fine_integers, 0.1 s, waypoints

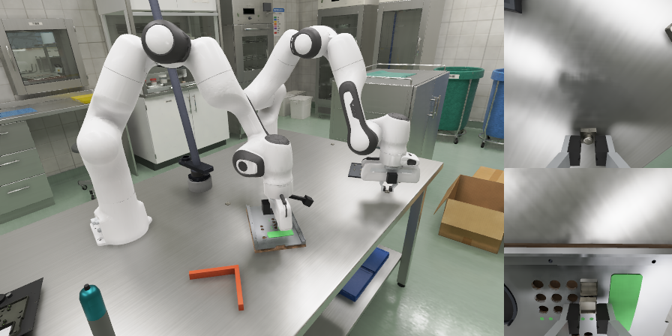R 451 -28 31, 1 1 -100, 78 -63 0, 15. L 618 426 18, 0 0 -100, 86 51 0, 14. Camera 964 -655 585, -64 65 -41, 73 69 -5
45147,-2836,3052,-28309,-13531,-134,1536,61827,42580,1792,-15469,-27331,28,1369

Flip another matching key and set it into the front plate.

45157,-2846,2868,-28342,-13397,56,19,61847,42597,1694,-15477,-27341,12,1369
